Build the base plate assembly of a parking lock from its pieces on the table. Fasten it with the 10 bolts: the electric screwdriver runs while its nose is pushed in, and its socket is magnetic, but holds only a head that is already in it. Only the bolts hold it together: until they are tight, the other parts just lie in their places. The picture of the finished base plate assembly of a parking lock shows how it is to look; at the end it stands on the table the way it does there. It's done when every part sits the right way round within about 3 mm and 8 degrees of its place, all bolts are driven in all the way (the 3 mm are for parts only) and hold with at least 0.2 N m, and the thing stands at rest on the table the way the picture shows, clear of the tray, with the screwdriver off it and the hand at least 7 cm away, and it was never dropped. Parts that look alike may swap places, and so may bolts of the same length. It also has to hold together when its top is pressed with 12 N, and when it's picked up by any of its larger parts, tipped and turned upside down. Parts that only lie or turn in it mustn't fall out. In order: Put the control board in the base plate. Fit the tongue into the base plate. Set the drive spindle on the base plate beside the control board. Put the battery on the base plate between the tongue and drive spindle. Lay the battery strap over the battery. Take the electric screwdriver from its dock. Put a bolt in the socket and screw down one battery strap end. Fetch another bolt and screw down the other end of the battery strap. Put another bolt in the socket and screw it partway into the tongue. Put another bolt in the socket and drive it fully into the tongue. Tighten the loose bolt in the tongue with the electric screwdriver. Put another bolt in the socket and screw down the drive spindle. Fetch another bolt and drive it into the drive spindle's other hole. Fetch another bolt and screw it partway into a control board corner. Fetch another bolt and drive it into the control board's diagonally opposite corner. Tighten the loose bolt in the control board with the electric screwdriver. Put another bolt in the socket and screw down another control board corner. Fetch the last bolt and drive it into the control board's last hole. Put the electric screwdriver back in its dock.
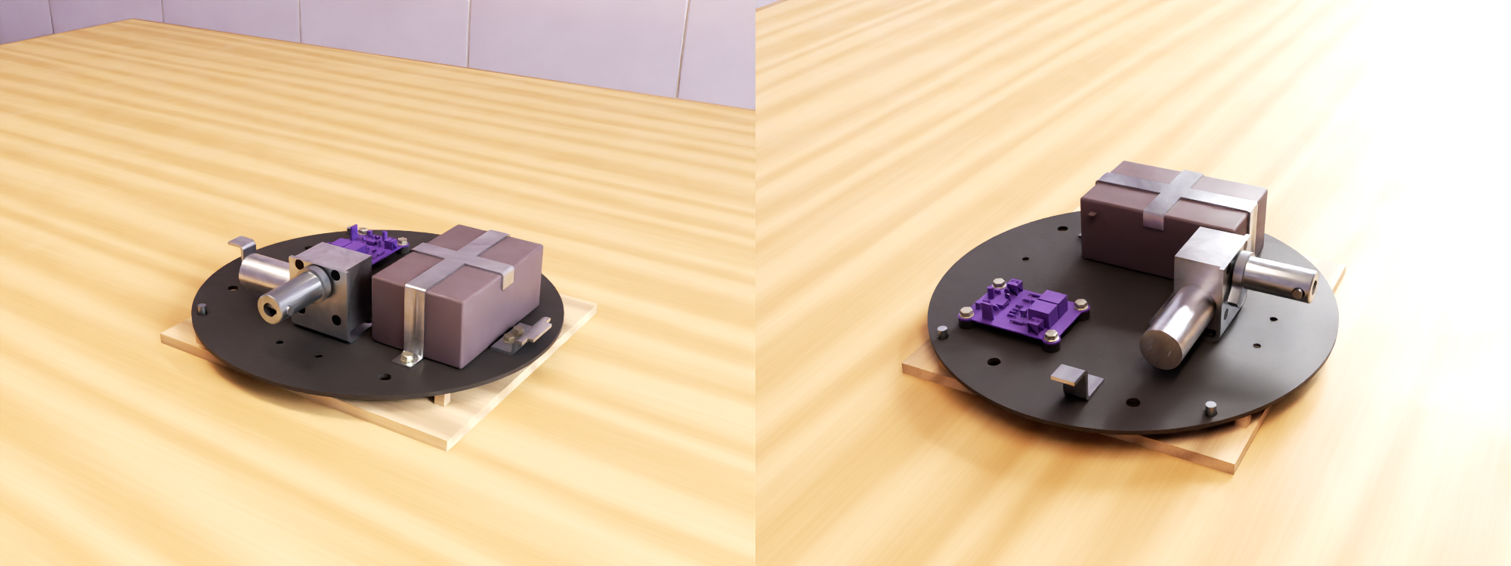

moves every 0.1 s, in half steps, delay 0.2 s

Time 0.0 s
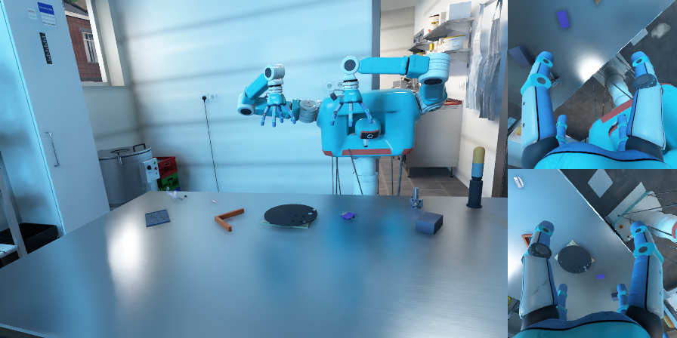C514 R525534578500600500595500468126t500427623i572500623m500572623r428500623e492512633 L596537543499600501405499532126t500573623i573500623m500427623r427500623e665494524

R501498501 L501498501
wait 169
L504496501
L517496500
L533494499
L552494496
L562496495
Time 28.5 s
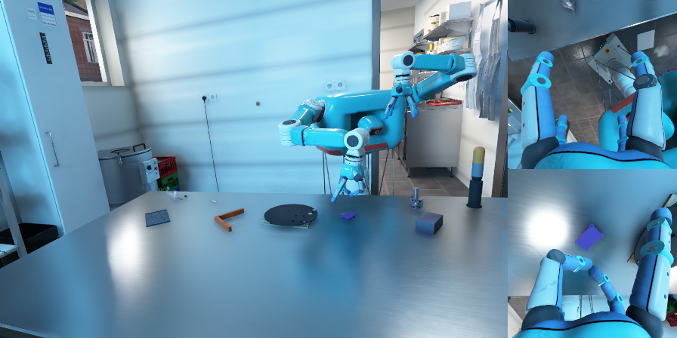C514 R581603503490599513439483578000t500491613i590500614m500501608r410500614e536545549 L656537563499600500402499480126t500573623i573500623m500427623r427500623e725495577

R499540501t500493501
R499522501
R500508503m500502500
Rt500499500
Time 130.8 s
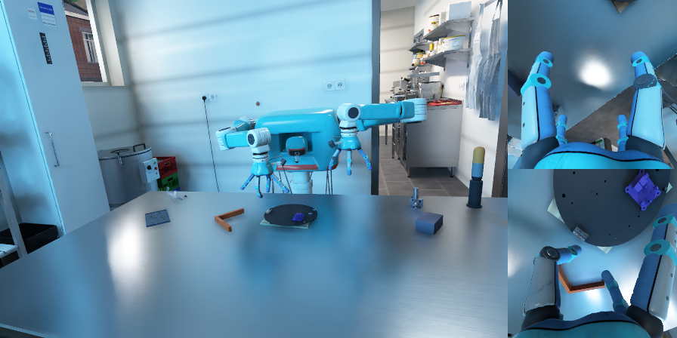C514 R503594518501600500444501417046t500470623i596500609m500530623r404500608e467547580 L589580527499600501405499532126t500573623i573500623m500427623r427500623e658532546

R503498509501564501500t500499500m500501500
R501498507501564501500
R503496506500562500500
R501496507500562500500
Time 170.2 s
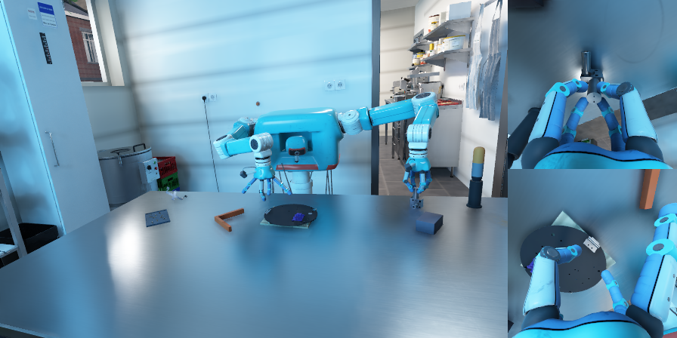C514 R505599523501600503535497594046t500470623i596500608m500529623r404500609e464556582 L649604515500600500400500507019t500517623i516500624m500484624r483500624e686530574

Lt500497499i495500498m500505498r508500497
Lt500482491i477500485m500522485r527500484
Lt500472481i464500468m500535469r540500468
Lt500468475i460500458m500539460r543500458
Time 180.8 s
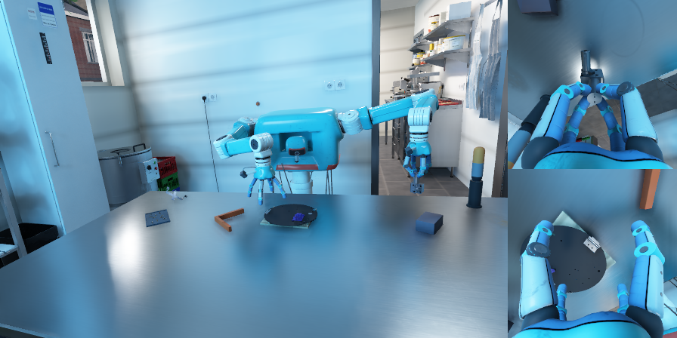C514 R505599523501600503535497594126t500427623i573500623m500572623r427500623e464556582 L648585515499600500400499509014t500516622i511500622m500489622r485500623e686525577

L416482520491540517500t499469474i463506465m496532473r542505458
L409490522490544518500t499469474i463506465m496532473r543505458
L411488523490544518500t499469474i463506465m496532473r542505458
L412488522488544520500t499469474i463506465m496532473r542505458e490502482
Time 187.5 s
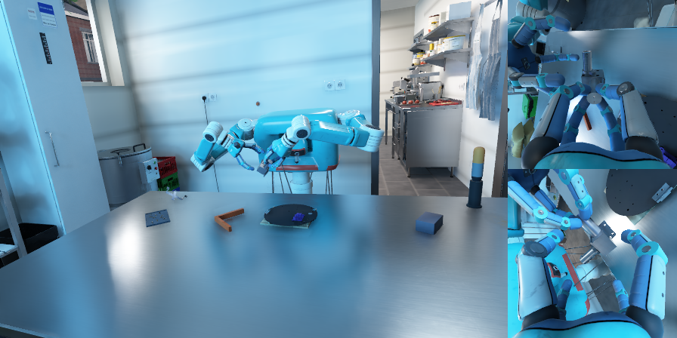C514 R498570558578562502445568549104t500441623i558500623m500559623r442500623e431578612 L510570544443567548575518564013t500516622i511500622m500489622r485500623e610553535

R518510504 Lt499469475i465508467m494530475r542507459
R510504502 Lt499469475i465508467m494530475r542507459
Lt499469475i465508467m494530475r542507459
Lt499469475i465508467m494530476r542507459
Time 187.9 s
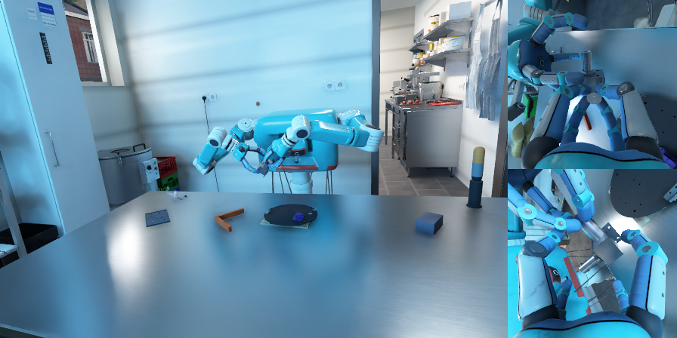C514 R502574558580561501447569549104t500441623i558500623m500559623r442500623e432580612 L510570544443567548575518564013t500516622i511500622m500489622r485500623e610553535

Lt499469475i465508467m494530476r542507459
Rt500500499 Lt499469475i465508467m494530476r542507459
Lt499469475i465508467m494530476r542507459
Lt499469475i465509467m494530476r542507459
Lt499469475i465509467m494530476r542507459
Lt499469475i465509467m494530476r542507459
Lt499469475i465509467m494530476r542507459
Lt499469475i465509467m494530476r542507459
Rt500499501 Lt499469475i465509467m494530476r542507459
Lt499469475i465509467m494530476r542507459
Lt499469475i465509467m494530476r542507459
Lt499469475i465509467m494530476r542507459
Lt499469475i465509467m494530476r542507459
Lt498469475i465509467m494530476r542507459
Lt498469476i465509468m494530476r542507460
Lt498469476i465509468m494530476r542507460
Rt500500499 Lt498469475i465509468m494530476r542507459
Lt498469475i465509468m493530476r542507459
Lt498469475i465509468m493530476r542507459
Lt498469476i465509468m493530476r542507460
R503496503t500499500 Lt498469476i465509468m493530476r542507460
R506496503501500499500t500502500i497500500m500497500r502500500 Lt498469476i465509468m493530476r542507460
Rt500505500i495500500m500495500r504500500 Lt498469475i465509468m493530476r542507459
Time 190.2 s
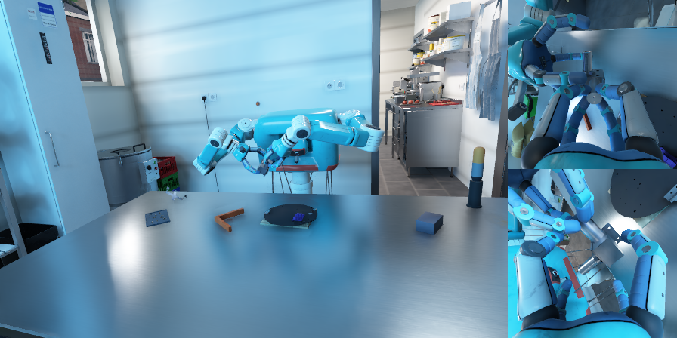C514 R503574558580561502446569549104t500442623i558500623m500559623r442500623e432580612 L510570544443567548575518564013t500516622i511500622m500489622r485500623e610553535

Ri495500500m500495500r505500500 Lt498469475i465509468m493530476r542507459
Rt500504500i495500500m500495500r505500500 Lt498469476i465509468m493530476r542507460
Ri495500500m500495500r505500500 Lt498469476i465509468m493530476r542507460
Rt500502500i495500500m500495500r505500500 L501496501t498469476i465509468m493530476r542507460
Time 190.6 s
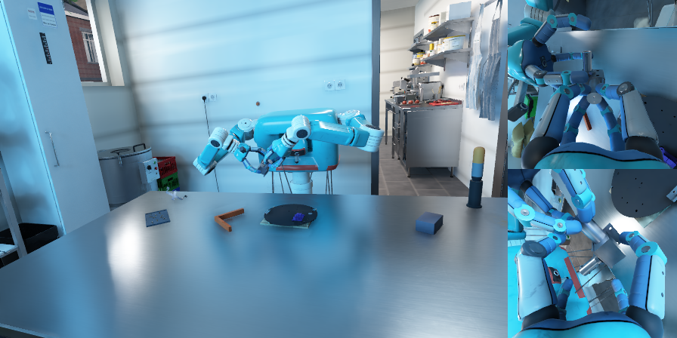C514 R503574558580560502447569549094t500446623i554500623m500554623r446500623e432580612 L510570544443567548575518564013t500516622i511500622m500489622r485500623e610553535

Rt500502500i495500500m500495500r505500500 Lt498469475i465509468m493530476r542507460
Rt500503500i495500500m500495500r505500500 Lt498469475i465509468m493530476r542507460
Rt500504500i495500500m500495500r505500500 Lt498469475i465509468m493530475r542507459
Rt500504500i500500501m500495500r505500500 Lt498469475i465509468m493530475r542507459
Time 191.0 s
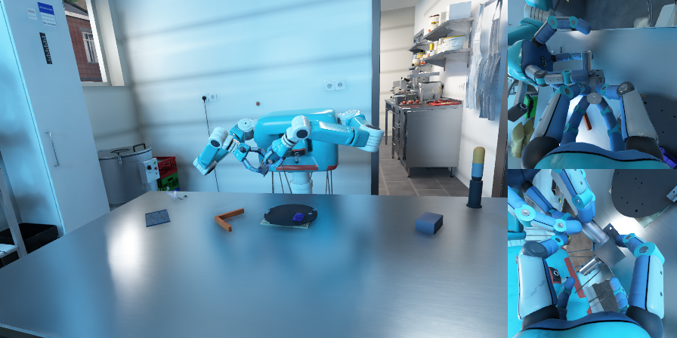C514 R503574558580560502447569549087t500448623i549500623m500549623r451500623e432580612 L510571544443567548575518564013t500516622i511500622m500489622r485500623e610553535

Rt500504500i501500500m500495500r505500500 Lt498469475i465509468m493530475r542507459
Rt500504500m500495500r505500500 Lt498469476i465509469m493530476r542507460
Rt500505500m500495500r505500500 Lt498469476i465509469m493530476r542507460
Rt500505500m500495500r505500500 Lt498469475i465509468m493530475r542507459
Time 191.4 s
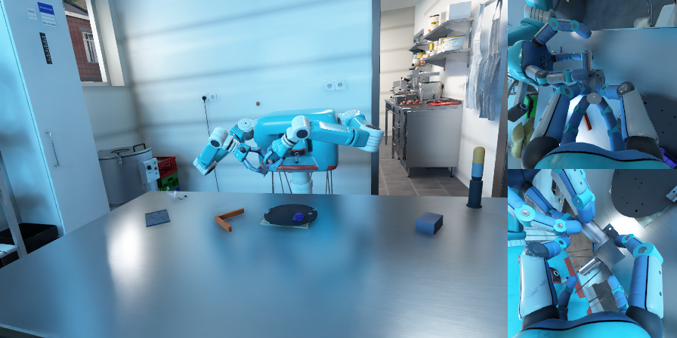C514 R503574558580560502447569549076t500454623i550500623m500543623r457500623e432580612 L510571544443567548575518564013t500516622i511500622m500489622r485500623e610553535

Rt500505500m500495500r505500500 Lt498469475i465509468m493530475r542507459
Rt500505500m500495500r505500500 Lt498469476i465509469m493530476r542507460
Rt500505500m500495500r505500500 Lt498469476i465509469m493530476r542507460
Rt500505500m500495500r505500500 Lt498469476i465509469m493530476r542507460
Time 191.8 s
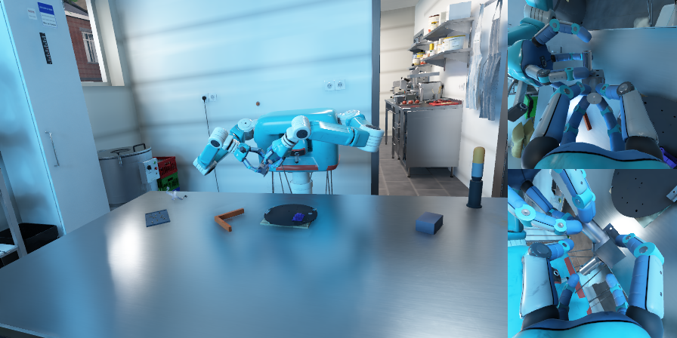C514 R503574558580560502447569549064t500460623i550500623m500537623r462500623e432580612 L510571544443567548575518564013t500516622i511500622m500489622r485500623e610553535

Rt500504500m500495500r505500500 Lt498469476i465509469m493530476r542507460
Rt500504500m500495500r505500500 Lt498469476i465509469m493530476r542507460
Rt500504500m500495500r505500500 Lt498469476i465509469m493530476r542507460
Rt500504500m500495500r505500500 Lt498469476i465509469m493530476r542507460
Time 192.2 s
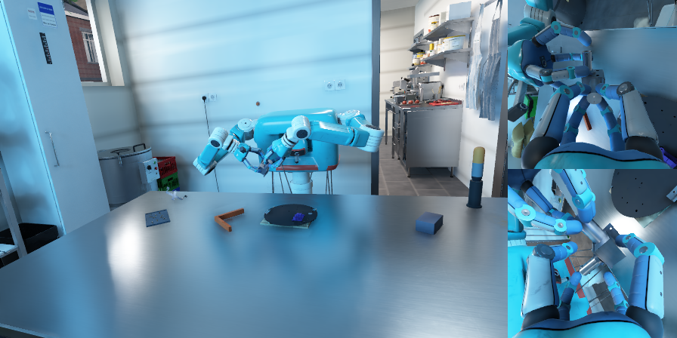C514 R503574558580560502447569549055t500464623i550500623m500532623r467500623e432580612 L510571544443567548575518564013t500516622i511500622m500489622r485500623e610553535

Rt500504500m500495500r505500500 Lt498469476i465509469m493530476r542507460
Rt500504500m500495500r505500500 Lt498469476i465509469m493530476r542507460
Rt500504500m500495500r505500500 Lt498469476i465509469m493530476r542507460
Rt500504500m500495500r505500500 Lt498469476i466509469m493530476r542507460
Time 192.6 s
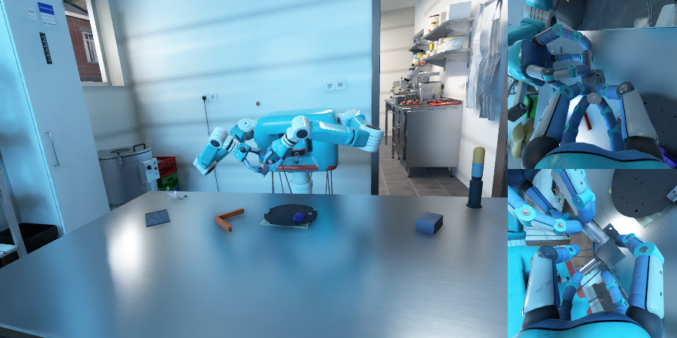C514 R503574558580560502447569549044t500469623i550500623m500527623r473500623e432580612 L510571544443567548575518564013t500516622i511500622m500489622r485500623e610553535

Rt500504501m500495500r501500500 Lt498469476i466509469m493530476r542507460
Rt500504500m500495500 Lt498469476i466509469m493530476r542507460
Rt500504500m500495500 Lt498469476i466509469m493530476r542507460
Rt500505500m500495500 Lt498469476i466509469m493530476r542507460
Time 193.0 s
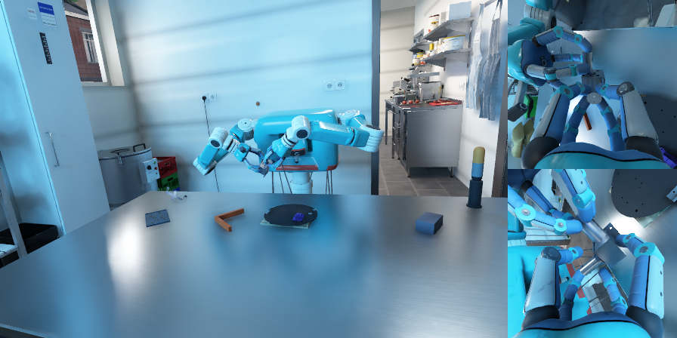C514 R503574558580560502447569549034t500474623i550500623m500521623r475500624e432580612 L510571544443567548575518564013t500516622i511500622m500489622r485500623e610553535

Rt500505500m500495500 Lt498469476i466509469m493530476r542507460
Rt500505500m500495500 Lt498469476i466509469m493530476r542507460
Rt500505500m500495500 Lt498469476i466509469m493530476r542507460
Rt500505500m500495500 Lt498469476i466509469m493530476r542507460
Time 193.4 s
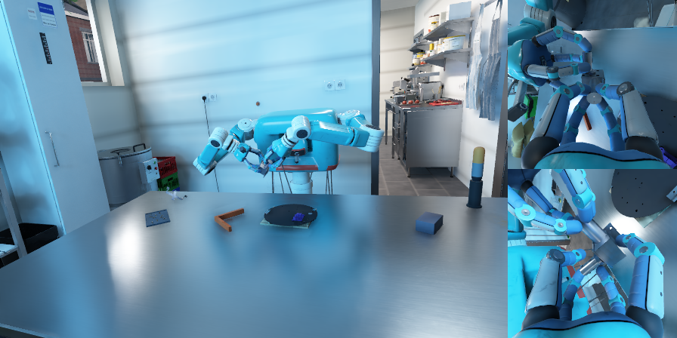C514 R503574558580560502447569549023t500480623i550500623m500516623r475500624e432580612 L510571544443567548575518564013t500516622i511500622m500489622r485500623e610553535

Rt500505500m500494500 Lt498469476i466509469m492530476r542507460
Rt500505500m500499499 Lt498469476i466509469m492530476r542507460
Rt500503499i495500500m500494497r506500498 Lt498469476i466509469m492530476r542507460
Rt500515491i473500496m500475484r525500488 Lt498469476i466509469m492530476r542507460
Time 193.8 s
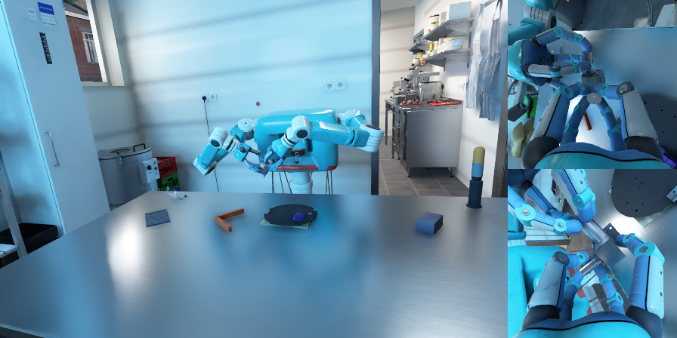C514 R503574558580560502447569549014t500485624i550500623m500513624r475500624e432580612 L510571544443567548575518564013t500516622i511500622m500489622r485500623e610553535

Rt500526480i454500485m500462467r539500473 Lt498469476i466509469m492530476r542507460
Rt500530475i447500477m500458457r543500464 Lt498469476i466509469m492530476r542507460
Rr542500465 Lt498469476i466509469m492530476r542507460
Lt498469476i466509469m492530476r542507460
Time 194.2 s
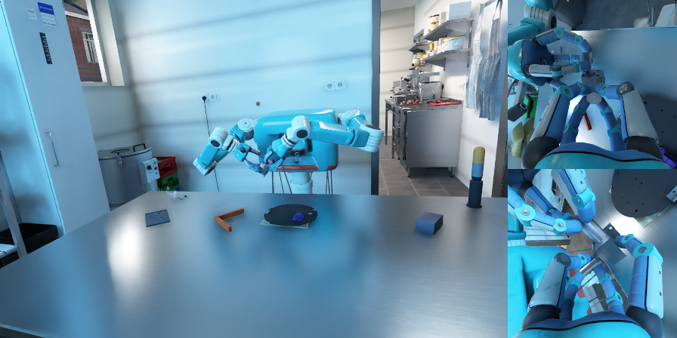C514 R503574558580560502447569549010t500488622i547500623m500511623r478500622e432580612 L510571544443567548575518564013t500516622i512500622m500489622r485500623e610553535

Rr541500466 Lt498469476i466509469m492530476r542507460
Rt500528477 Lt498469475i466509469m492530475r542507459
Lt498469475i466509469m492531475r542507459
Lt498470476i466509469m492530475r542507460
Lt498470476i466509469m492531475r542507460
Lt498469475i466509469m492530475r542507460
Lt498469475i466509469m492530475r542507460
Rr541500467 Lt498469476i466509469m492530475r542507460
Ri448501477 Lt498470476i466509469m492531475r542507460
Ri448501477 Lt498470476i466509469m492531475r542507460
Ri448501477 Lt498469475i466509469m492531475r542507460
Ri448501477r541501467 Lt498469475i466509469m492531475r542507460
Ri448501477r541501467 Lt498469476i466509469m492531475r542507460
Ri448501477r541501467 Lt498470476i466509469m492531475r542507460
Ri448501477r541501467 Lt498470476i466509469m492531475r542507460
Ri448501477r541501467 Lt498469475i466509469m492531475r542507460
Ri448501477r541501467 Lt498469475i466509469m492531475r542507460
Ri448501477r541501467 Lt498470476i466509469m492531475r542507460
Ri448501477r541501467 Lt498470476i466509469m492531475r542507460
Ri448501477r541501467 Lt498470476i466509469m492531475r542507460
Ri448501477r541501467 Lt498469475i466509469m492531475r542507460
Ri448501477r541501467 Lt498469475i466509469m492531475r542507460
Ri448501477r541501467 Lt498470476i466509469m492531475r542507460
Ri448501476r541501467 Lt498470476i466509469m492531475r542507460
Ri449501476r541501467 Lt498470476i466509469m492531475r542507460
Ri449501476m500459458r541501467 Lt498469475i466509469m492531475r542507460
Ri449502477r541501467 L500496503t498474481i470507475m494527480r538506467
Ri449502477r541501467 Lt499489494i487503493m497511494r517502491
Ri449502477r541501467 Lt500501500i501500500m500499500r500500501
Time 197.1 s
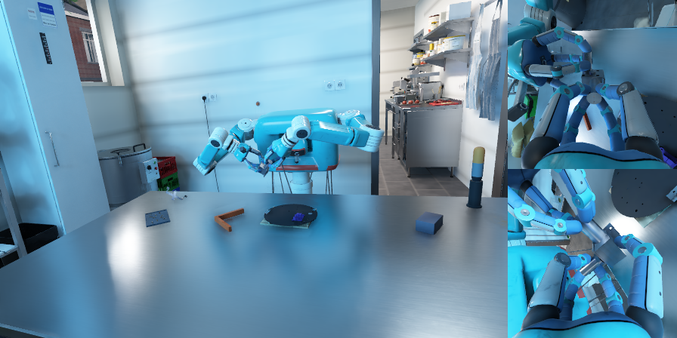C514 R503574558580560502447569549010t500488622i547500623m500511623r478500622e432580612 L510571544443567548575518564014t500516622i512500622m500489622r485500623e610553535

Ri449502477r541501468 Lt500502500i502500500m500498500r498500500
Ri449502477r541501468 Lt500503500i503500500m500497500r498500500
Ri449502477r541501468 Lt500503500i503500500m500497500r497500499
Ri449502477r541502468 Lt500508500i510500500m500489500r493500499
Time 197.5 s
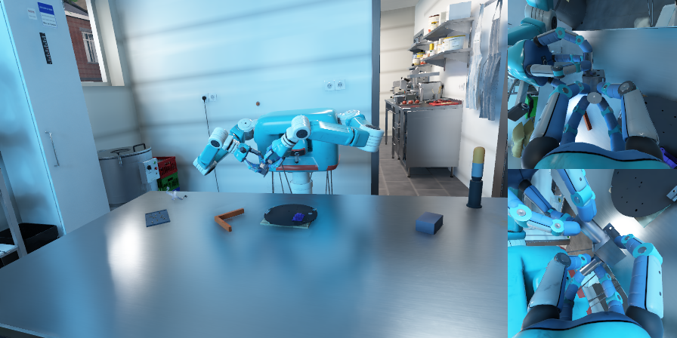C514 R503574558580560502447569549010t500488622i547500623m500511623r478500622e432580612 L510570544443566548575518564019t500519622i514500623m500486623r482500624e610553535

Ri449502477r541502468 Lt500506501m500490500r492500499
Ri449502477r541502468 Lt500503501r495500500
Ri449502477r541502468 L501498501r498500500
Ri449502477r541502468 Li502500500
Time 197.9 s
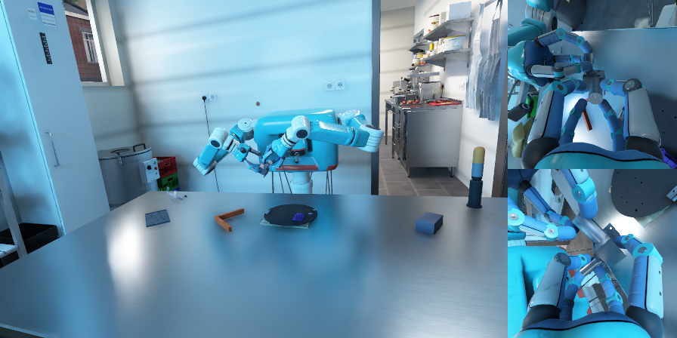C514 R503574558580560502447569549010t500488622i547500623m500511623r478500622e432580612 L510570544443566548575518564036t500525623i524500623m500476623r475500623e610553535

Ri449502477r541502468
Rt500527478i449502477r541502468 L503496500
Ri449502477r541502468 L509488494
Ri449502477r541502468 L519478487
Ri449502477r541502468 L530466479
Ri449502476r541502468 L536460471
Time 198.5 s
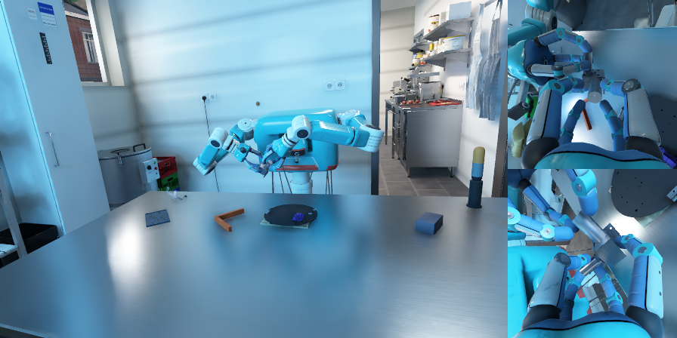C514 R503574558580560502447569549010t500488622i547500623m500511623r478500622e432580612 L512568543443566548575518564036t500525623i525500623m500475623r475500623e611552534

Ri449502476r541502468 L531462475
Ri449503476r541502468 L523472483
Ri449503476r541502468 L513484493
Ri449503476r541502468 L504492499e503490500
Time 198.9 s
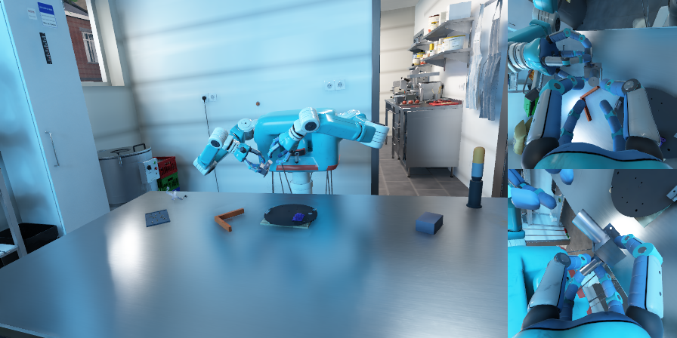C514 R503574558580560502447569549010t500488622i547500623m500511623r478500622e432580612 L519561537443566548575518564036t500525623i525500623m500475623r475500623e615549534

Ri449503476r541502468
Ri449503476r541502468
Ri449503476r541502468
Ri449503476r541502468
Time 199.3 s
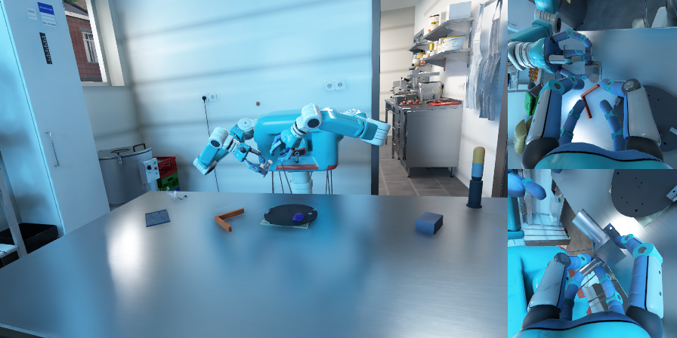C514 R503574558580560502447569549010t500488622i547500623m500511623r478500622e432580612 L519561537443566548575518564036t500525623i525500623m500475623r475500623e616547534

Ri449503476r541502468
Ri449503476r541502468
Ri449503476r541503468
Ri449503476r541503468
Ri449503476r541503468
Ri449503476r541503468
Ri449503476r541503468
Ri449503476r541503468
Rt500527479i449503476r541503469
Ri449503476r541503469
Ri449503476r541503469
Ri449503476r541503469
Ri449503476r541503469
Ri449503476r541503469
Ri449503476r541503469
Ri449503476r541503469
Ri449503476r541503469
Ri449503476r541503469
Ri449503476r541503469
Ri449503476r541503469
Ri449503476r541503469
Ri449504476r541503469
Ri449504476r541503469
Ri449504476r541503469
Ri449504476r541503469
Ri449504476r541503469
Ri449504476r541503469
Ri449504476r541503470
Rt500526480i449504476r541503470
Ri449504476m500459457r541503469
Ri449504476r541503469
Ri449504476r541503469
Ri449504476r541503469
Ri450504476r541503469
Ri450504476r541503469
Ri450504476r541503469
Ri450504476r541503469
Ri450504476r541503469
Ri450504476r541503469
